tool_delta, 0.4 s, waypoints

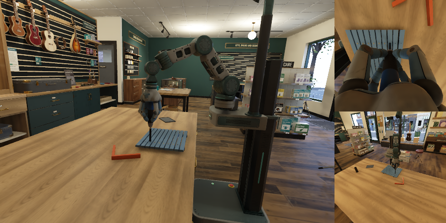R -81 238 914, -1 100 0, -57 0 82, 25, tips 0 -23 155, 21 0 155, 0 21 155, -22 0 156. Base. Camera 398, 1 21 98, 100 -4 0

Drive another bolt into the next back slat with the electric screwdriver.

R500500504499499500486t501514493i472502483m504476486r526503484
